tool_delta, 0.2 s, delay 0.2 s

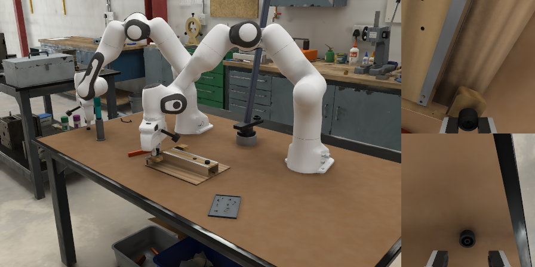R -633 644 2079, 0 100 0, -44 0 90, 44. L -197 613 1555, 0 100 0, -28 0 -96, 21. Camera 686, 0 33 95, 100 1 0

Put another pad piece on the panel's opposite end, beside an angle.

R500500500 L500500507499500500494
